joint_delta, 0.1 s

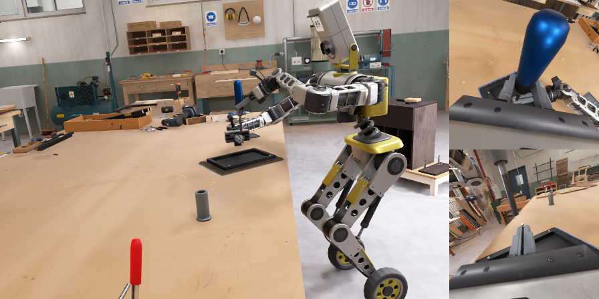R joints 49 32 -56 71 -33 55 -93, 531 -29 99, 8 100 0, 100 -8 0, 2. L joints 91 24 -76 110 -135 74 63, 525 -26 254, 77 -36 -53, -42 -91 0, 34. Torso joints 295. Base. Camera 937 1622 521, -19 -95 -26, -97 22 -8

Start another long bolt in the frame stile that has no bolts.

R500500500501500500500502 L498502499502497498501490 B500500500
